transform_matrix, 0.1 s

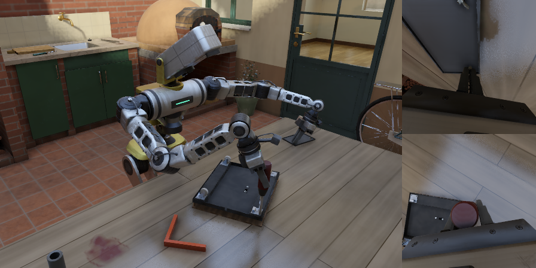R 604 -74 180, 31 31 -90, 71 -71 0, 35. L 351 544 18, -24 -39 -89, 85 -52 0, 4. Base. Camera 1088 -810 748, -66 62 -43, 68 73 1
right matrix: 0.637 0.708 0.305 0.604 0.636 -0.706 0.311 -0.074 0.436 -0.004 -0.900 0.180; gripper: 0.035
left matrix: 0.464 0.852 -0.243 0.351 0.756 -0.523 -0.394 0.544 -0.463 -0.001 -0.886 0.018; gripper: 0.004
base: 0.000 0.000 0.000

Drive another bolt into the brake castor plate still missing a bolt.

right matrix: 0.638 0.707 0.304 0.605 0.634 -0.707 0.315 -0.072 0.438 -0.008 -0.899 0.174; gripper: 0.025
left matrix: 0.494 0.851 -0.175 0.354 0.801 -0.524 -0.289 0.548 -0.337 0.003 -0.941 0.017; gripper: 0.007
